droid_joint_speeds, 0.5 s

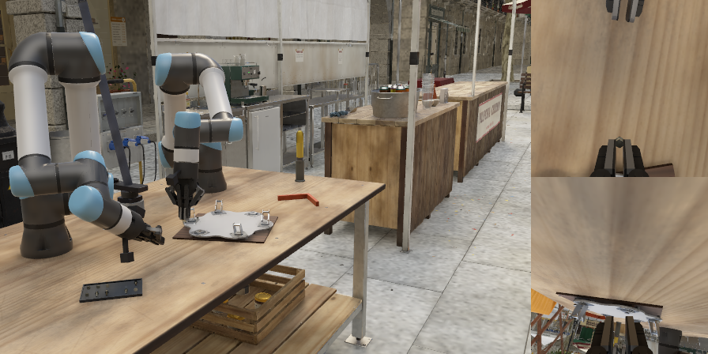R joints -39 8 132 99 50 24, 448 -359 81, 1 81 -58, -98 -11 -18, 11. L joints 47 32 87 128 84 -33, 427 -204 116, 4 -19 -98, -99 -17 -1, 6. Camera 1423 -1412 576, -49 84 -23, 86 50 -2

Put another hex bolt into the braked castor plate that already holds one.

[0.10, -0.10, -0.08, 0.73, 0.67, -0.07, 0.89, -0.24, -0.09, 0.22, -0.17, -0.19, -1.77, 1.00]
